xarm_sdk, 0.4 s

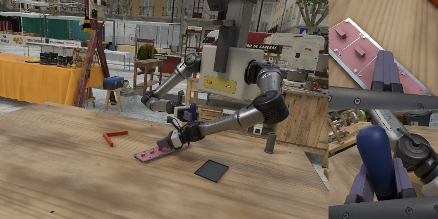R 363 49 164, 26 96 3, 97 -26 0, 31. L 530 5 45, 50 -72 -48, -82 -57 0, 0. Base. Camera 1240 689 501, -69 -66 -28, -71 70 9
right.set_servo_cartesian([362.6, 48.5, 164.1, -5.4, -88.5, -99.8])
right.set_gripper_position(285)
left.set_servo_cartesian([529.6, 4.8, 45.3, 179.9, -61.1, -55.3])
left.set_gripper_position(0)
base.move(0.0, 0.0, 0.0)

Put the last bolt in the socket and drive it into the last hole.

right.set_servo_cartesian([362.5, 47.8, 160.6, 5.1, -88.8, -110.5])
right.set_gripper_position(2)
left.set_servo_cartesian([528.0, 5.2, 41.8, 179.7, -60.7, -55.1])
